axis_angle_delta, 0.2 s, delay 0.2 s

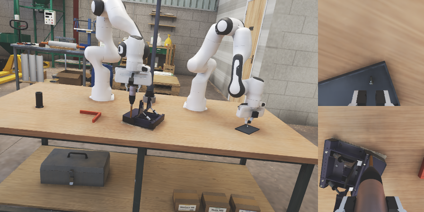R 515 -83 211, 1 0 -100, -2 -100 0, 37. L 350 662 38, 0 0 -100, -40 92 0, 11. Camera 1781 46 527, -95 2 -30, -1 99 10

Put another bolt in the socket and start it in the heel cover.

right position: 0.1 0.0 -0.4; rotation: 0.38 0.92 -0.12 0.5; gripper: 2.7
left position: 0.0 0.0 0.0
